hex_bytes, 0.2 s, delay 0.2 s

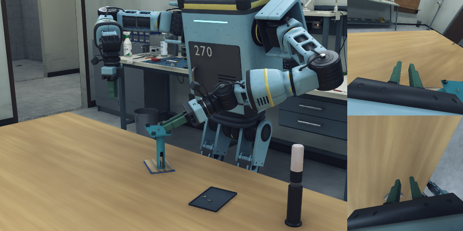R -249 419 1837, 0 100 0, 27 0 96, 24. L -26 424 1407, -90 43 -12, -14 -1 99, 20. Base. Camera 650, 0 27 96, 100 1 0

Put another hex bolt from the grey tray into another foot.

800800800800800800C7C7D06ED8079F86BC6B3CA2800800800
